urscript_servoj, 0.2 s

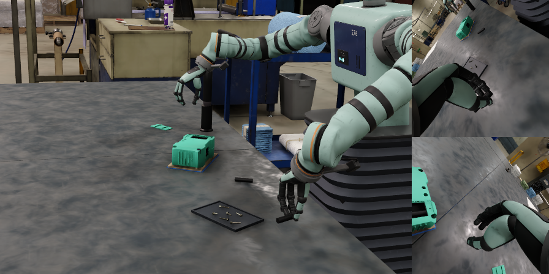R joints 31 65 -25 118 69 -87 73, 491 -298 151, 0 0 -100, 100 0 0, 24, tips 13 21 105, 20 57 105, 5 58 105. L joints 65 86 -93 74 -45 66 56, 437 460 81, 0 0 -100, -24 97 0, 7, tips 13 -27 105, 20 -47 105, 5 -46 105. Torso joints 246. Base. Camera 902 1531 566, -24 -93 -27, -97 24 3
servoj([0.5385, 1.1424, -0.4367, 2.0658, 1.2128, -1.5239, 1.2706]) # right
rq_move(179) # right
set_thumb([0.013, 0.021, 0.105]) # right
set_index([0.020, 0.057, 0.105]) # right
set_middle([0.005, 0.058, 0.105]) # right
servoj([1.1273, 1.5076, -1.6229, 1.2989, -0.7767, 1.1543, 0.9717]) # left
rq_move(232) # left
set_thumb([0.013, -0.027, 0.105]) # left
set_index([0.020, -0.047, 0.105]) # left
set_middle([0.005, -0.046, 0.105]) # left
set_torso([0.246])
set_base([0.000, 0.000, 0.0000])

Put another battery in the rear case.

servoj([0.5266, 1.1483, -0.4282, 2.0600, 1.2125, -1.5053, 1.2552]) # right
rq_move(177) # right
set_thumb([0.013, 0.020, 0.105]) # right
set_index([0.020, 0.058, 0.105]) # right
servoj([1.1356, 1.5144, -1.6245, 1.3200, -0.7838, 1.1401, 0.9927]) # left
rq_move(255) # left
set_thumb([0.013, -0.035, 0.103]) # left
set_index([0.019, -0.042, 0.103]) # left
set_middle([0.005, -0.042, 0.104]) # left
set_base([0.000, -0.014, 0.0000])
